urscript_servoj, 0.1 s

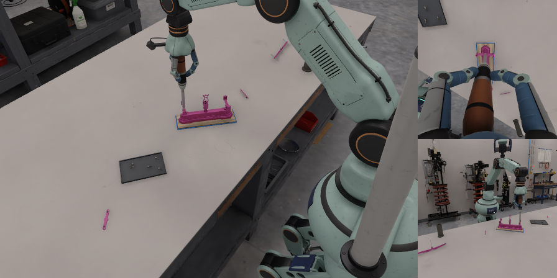R joints 4 37 67 1 66 69, 601 -35 215, 1 1 -100, 29 -96 -1, 22, tips 0 -27 145, 11 7 142, -16 7 143. Torso joints 253. Base. Camera -12 622 836, 42 -55 -73, -80 -60 -1
servoj([0.0623, 0.6520, 1.1663, 0.0217, 1.1542, 1.2076])
rq_move(216)
set_thumb([0.000, -0.027, 0.145])
set_index([0.011, 0.007, 0.142])
set_middle([-0.016, 0.007, 0.143])
set_torso([0.253])
set_base([0.000, 0.000, 0.0000])

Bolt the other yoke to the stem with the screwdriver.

servoj([0.0600, 0.6426, 1.1460, 0.0149, 1.1909, 1.2131])
rq_move(243)
set_thumb([0.000, 0.003, 0.129])
set_index([-0.007, -0.004, 0.129])
set_middle([0.008, -0.018, 0.120])
